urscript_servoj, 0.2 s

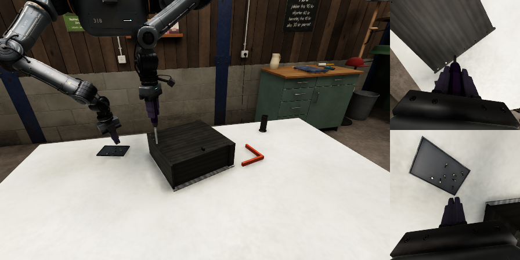R joints 49 29 -105 93 -46 -30 120, 293 -83 91, -4 16 -99, -38 91 16, 2. L joints 91 21 -121 96 -59 -2 39, 452 111 279, -1 0 -100, 82 -58 0, 27. Torso joints 639. Base. Camera 1208 74 581, -85 24 -46, 28 96 -2
servoj([0.8500, 0.5052, -1.8250, 1.6196, -0.8070, -0.5186, 2.0900]) # right
rq_move(250) # right
servoj([1.5871, 0.3595, -2.1146, 1.6790, -1.0339, -0.0348, 0.6890]) # left
rq_move(181) # left
set_torso([0.639])
set_base([0.000, 0.000, 0.0000])

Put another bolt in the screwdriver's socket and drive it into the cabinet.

servoj([0.8520, 0.5534, -1.8550, 1.6885, -0.6143, -0.6098, 1.9438]) # right
rq_move(255) # right
servoj([1.5812, 0.3577, -2.1188, 1.6789, -1.0282, -0.0489, 0.6914]) # left
rq_move(255) # left
